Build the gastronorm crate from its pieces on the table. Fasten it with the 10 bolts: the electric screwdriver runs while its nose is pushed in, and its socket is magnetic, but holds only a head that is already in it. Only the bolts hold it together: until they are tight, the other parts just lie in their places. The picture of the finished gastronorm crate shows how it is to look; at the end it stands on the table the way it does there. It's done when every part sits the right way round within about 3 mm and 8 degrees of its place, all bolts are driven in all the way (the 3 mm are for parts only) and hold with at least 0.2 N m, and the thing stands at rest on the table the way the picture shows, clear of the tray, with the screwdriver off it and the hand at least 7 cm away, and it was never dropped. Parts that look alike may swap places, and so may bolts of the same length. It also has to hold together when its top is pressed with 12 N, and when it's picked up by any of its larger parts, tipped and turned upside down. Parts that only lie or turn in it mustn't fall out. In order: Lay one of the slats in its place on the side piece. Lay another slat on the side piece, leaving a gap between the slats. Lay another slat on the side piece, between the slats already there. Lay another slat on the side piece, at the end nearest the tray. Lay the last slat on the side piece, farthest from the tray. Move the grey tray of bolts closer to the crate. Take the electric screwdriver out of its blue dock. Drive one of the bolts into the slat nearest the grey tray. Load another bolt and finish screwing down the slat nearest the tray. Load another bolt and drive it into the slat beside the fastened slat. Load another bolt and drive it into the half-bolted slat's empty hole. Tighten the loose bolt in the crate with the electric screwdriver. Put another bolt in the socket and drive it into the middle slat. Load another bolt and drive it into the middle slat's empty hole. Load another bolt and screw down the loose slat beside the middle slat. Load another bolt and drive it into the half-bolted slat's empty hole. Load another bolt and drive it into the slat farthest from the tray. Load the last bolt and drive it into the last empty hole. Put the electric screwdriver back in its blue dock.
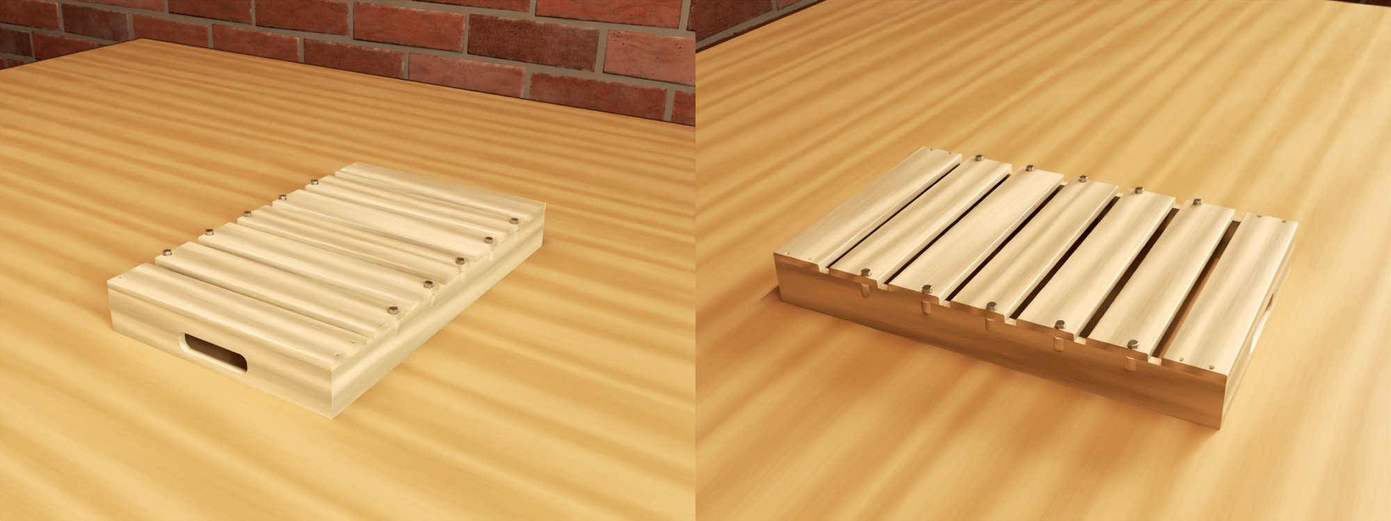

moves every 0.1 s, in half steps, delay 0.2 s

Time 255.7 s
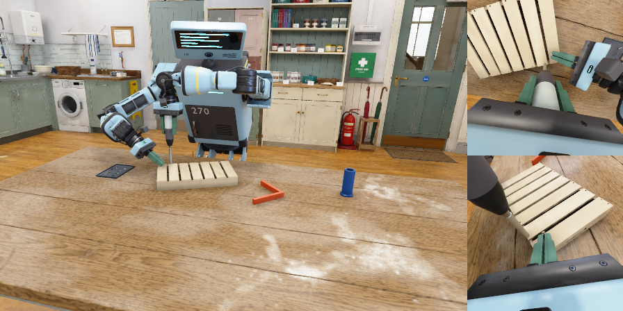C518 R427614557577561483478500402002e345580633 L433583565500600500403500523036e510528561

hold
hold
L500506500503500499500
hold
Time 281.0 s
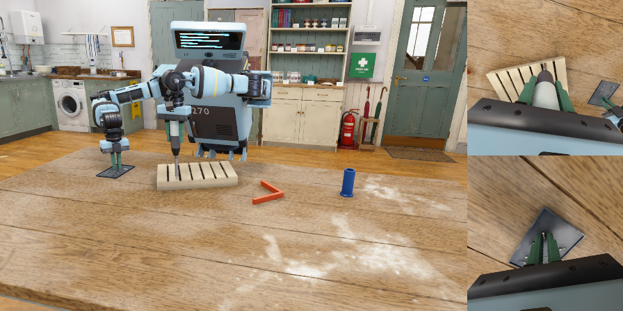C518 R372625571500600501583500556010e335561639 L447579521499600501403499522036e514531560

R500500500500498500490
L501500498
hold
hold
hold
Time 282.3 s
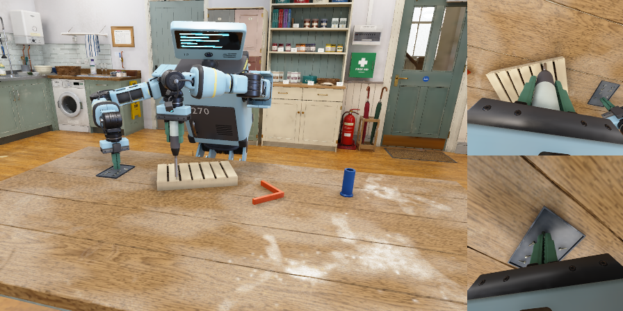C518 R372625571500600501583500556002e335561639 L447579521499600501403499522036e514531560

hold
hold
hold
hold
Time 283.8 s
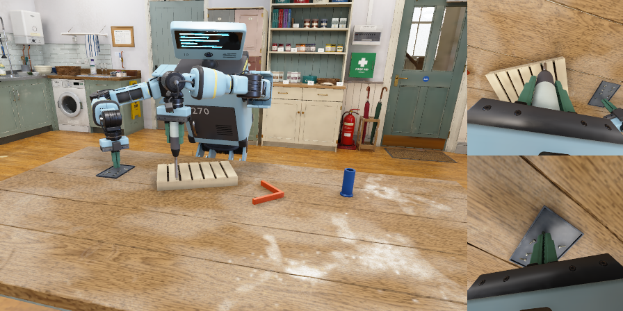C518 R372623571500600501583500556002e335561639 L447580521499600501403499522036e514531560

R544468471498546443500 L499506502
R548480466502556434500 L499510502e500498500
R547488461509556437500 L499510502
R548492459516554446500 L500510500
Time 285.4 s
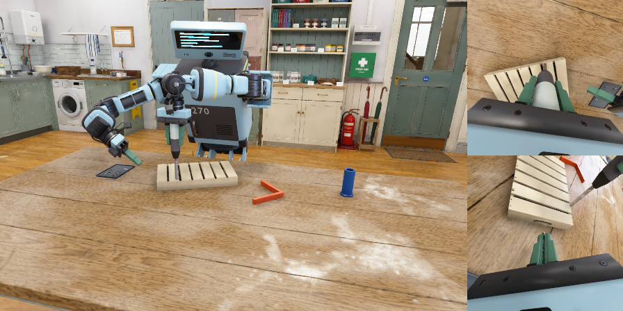C518 R409609541577562484528445421002e346569624 L447582521499600500402499522036e514531559

R542500461546538490500
R541502463546538490500
R541504467546538490500e532488464
R549508469535528493500
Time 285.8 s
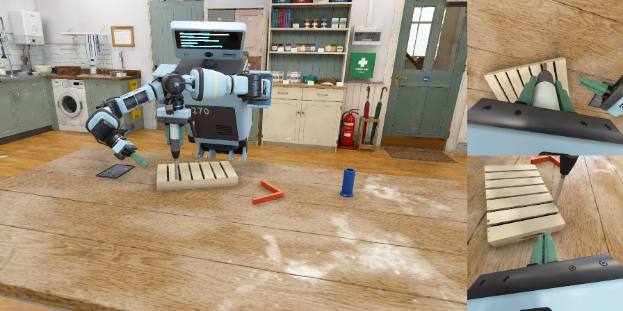C518 R418608532577561484499475403002e353569615 L447582521499600500402499522036e514531559

R557514471517514497500
R550518481505506498500
R528516489
R511514496
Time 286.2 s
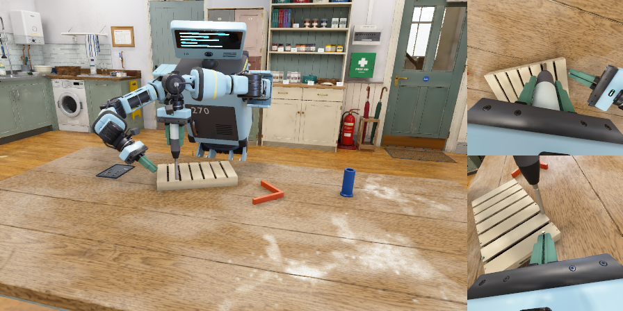C518 R429610526577561483479500402002e361568607 L447582521499600500402499522036e514531560

R510514498
R510514498
R510514498
R505508498
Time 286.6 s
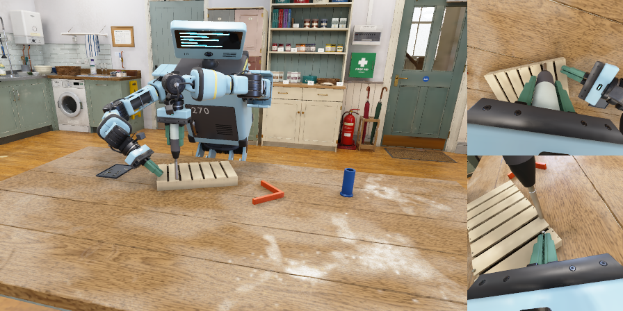C518 R433613524577561483478500403002e364570606 L447582521499600500402499522036e514531560

R503508499
hold
hold
hold
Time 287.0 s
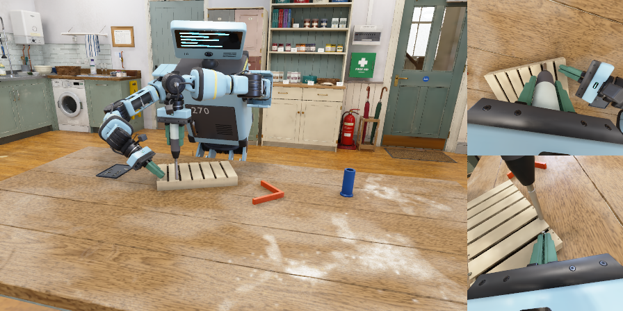C518 R434614524578561482478500403002e365571605 L447582521499600500403499522036e514531560

hold
hold
L500508500
hold
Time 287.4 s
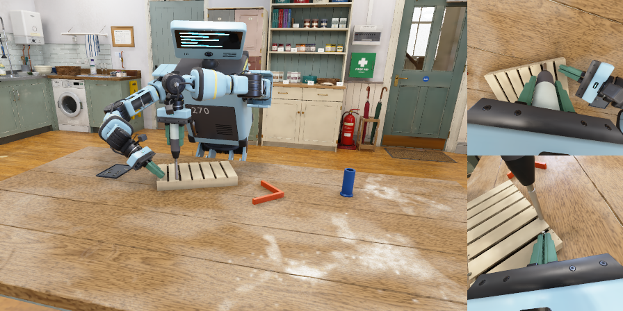C518 R434614524578561482478500403002e365571605 L447582521499600500403499522036e514531560

L500510500
hold
hold
hold
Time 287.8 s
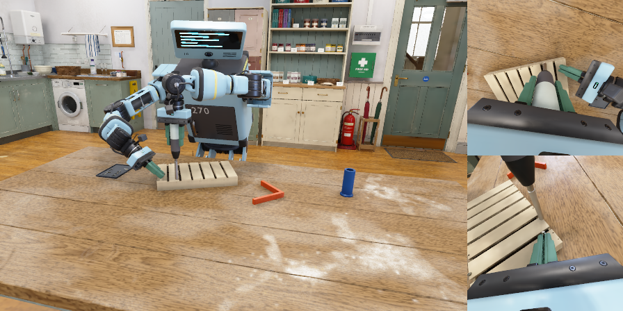C518 R434614524578561482478500403002e365571605 L447582521499600500402499522036e514531559

L500510500
hold
hold
hold
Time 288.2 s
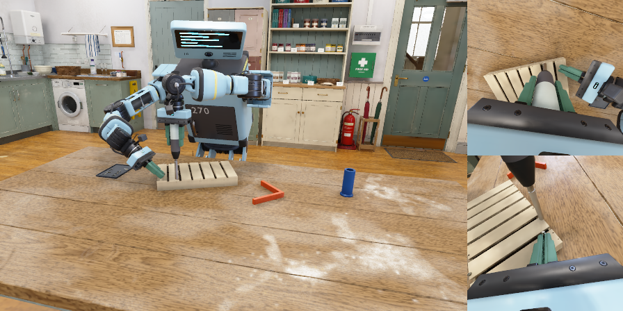C518 R434614524578561482478500403002e365571605 L447582521499600500402499522036e514531559

hold
hold
hold
hold
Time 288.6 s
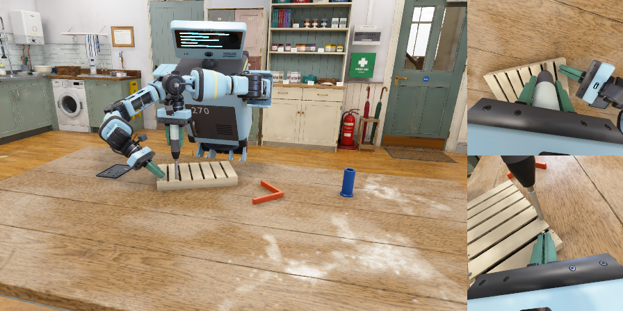C518 R434614524578561482478500403002e365571605 L447582521499600500402499522036e514531559

hold
hold
hold
L500510500
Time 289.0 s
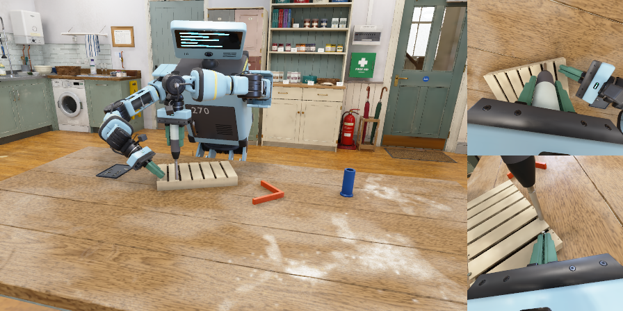C518 R434614524578561482478500403002e365571605 L447582521499600500402499522036e514531559

hold
hold
hold
hold
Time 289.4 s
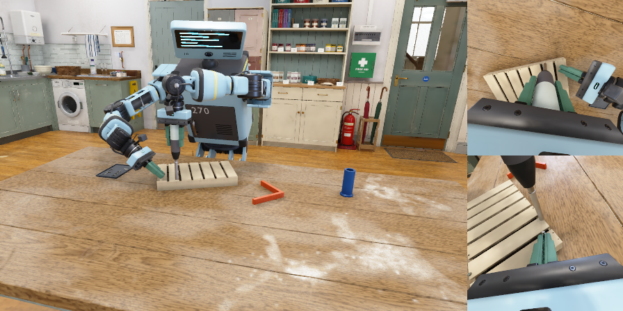C518 R434614524578561482478500403002e365571605 L447583521499600500402499522036e515532559

hold
hold
hold
hold
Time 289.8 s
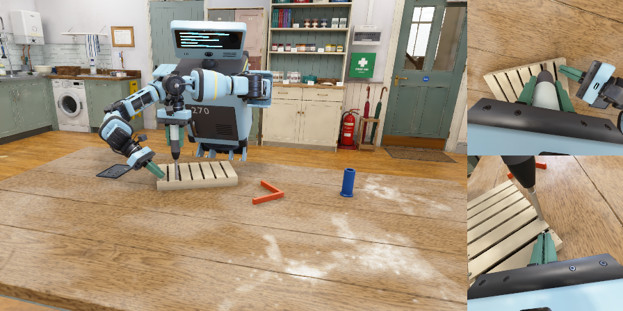C518 R434614524578561482478500403002e365571605 L447583521499600500402499522036e515532559

hold
hold
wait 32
L500504500
L500498500
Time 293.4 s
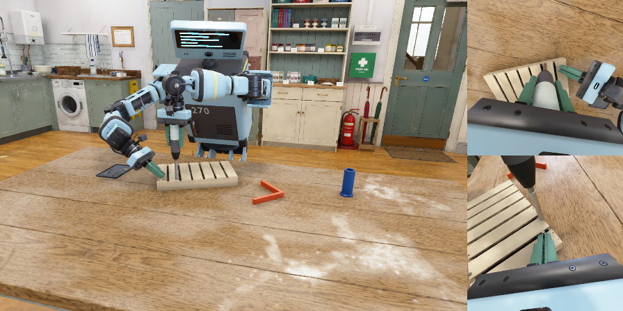C518 R434614524578561482478500403002e365571605 L447583521499600500402499522036e515532559

L500494500
L500490500
L500484500
L500482500
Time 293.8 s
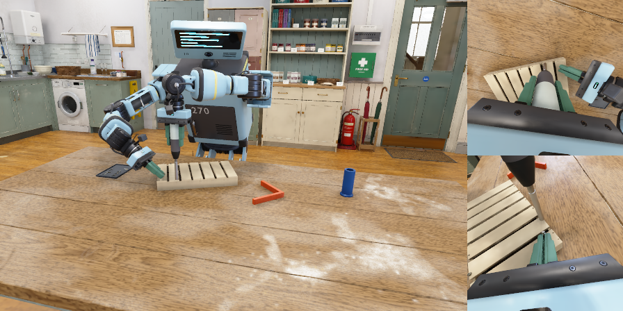C518 R434614524578561483478500402002e365571605 L447582521499600500403499522036e514531559

L500486500
L501486498
R499494502 L498480504501500503500
R496476507 L493472510502500505500
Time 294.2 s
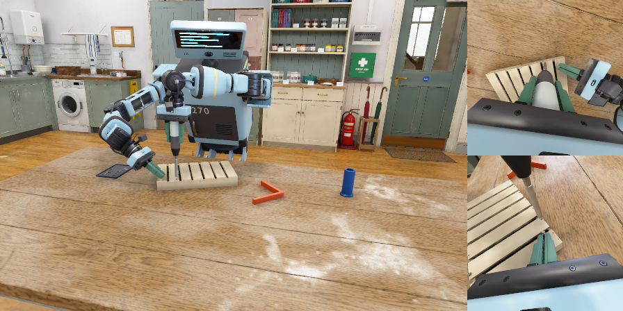C518 R434614524578561482478500403002e365571605 L447579521499600501403499522036e514530560

R481466524 L483474529503500513500
R459478551e439484541 L468486553504500522500
R443494572 L458496573507502530500e546514490
R438504583 L455496580510502534500
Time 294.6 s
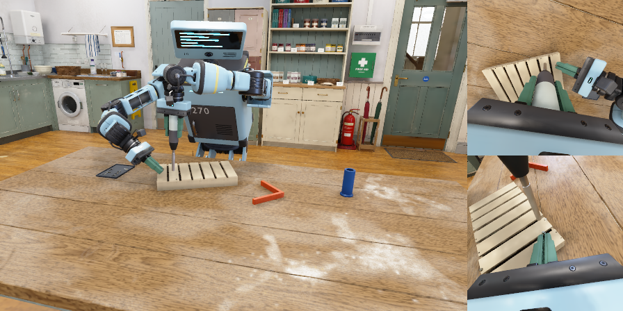C518 R432610528577561482478500403002e362569607 L445574525492600502403492522036e516529560

R437506585 L453494584511500537500
R439510586 L452498586511500537500
R442506578 L455496576510500534500e530526495
R446508571e458494570 L460500565507500530500
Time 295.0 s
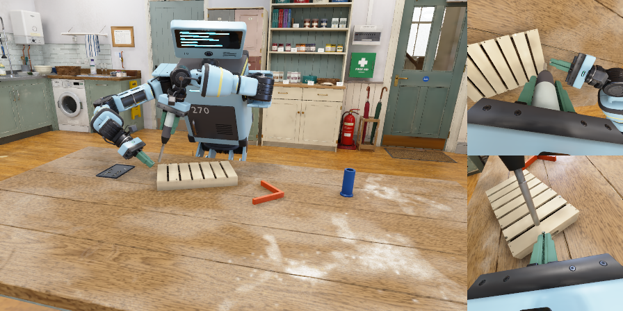C518 R418611545577561482477500403002e346567623 L435574543467594508408466521036e526533557

R458506557 L468508545505500521500
R469502538 L477512524
R484508523 L487518509
R492502507
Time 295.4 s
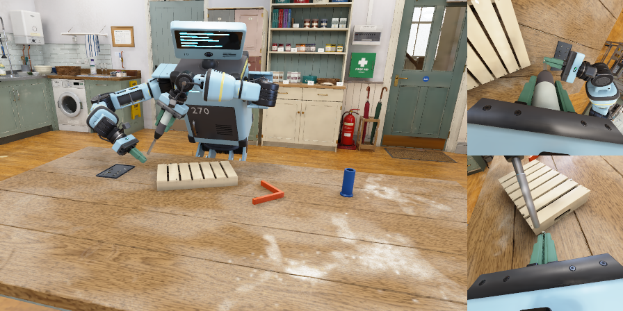C518 R408612559577561482478500403002e336565638 L427575555450586512416449520036e530538557

R499500502
L503498499
hold
hold
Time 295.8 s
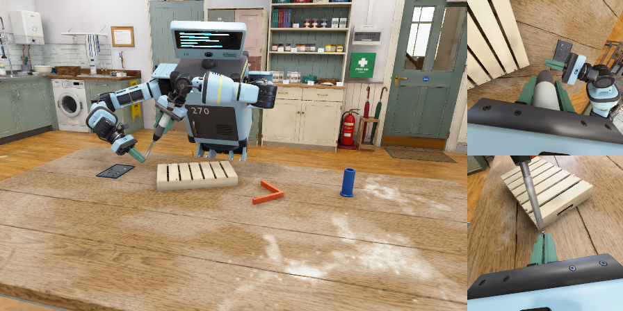C518 R406612561577561483478500403002e335565641 L426577556450586513416449519036e529539557

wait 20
L500500500
L497504501
L495510502
R500498500 L495510502
L496506500
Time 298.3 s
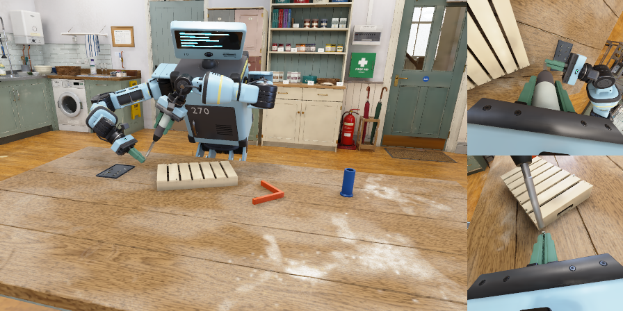C518 R406612561577561483478500403002e335565641 L425577556450586513416449520036e529540557

L496504500
hold
L497502501
L496504503
